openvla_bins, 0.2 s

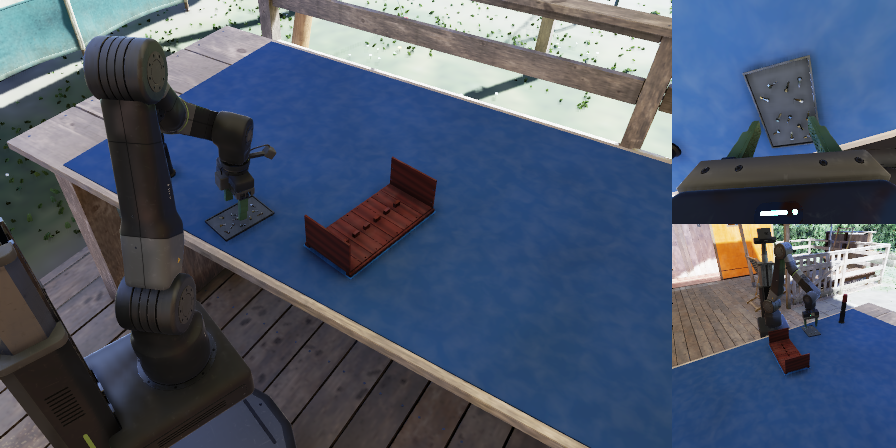R -249 -46 1394, -12 70 70, 54 63 -55, 68. Base. Camera 958, -2 -73 -68

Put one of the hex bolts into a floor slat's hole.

125 126 124 128 131 166 64 128 128 128
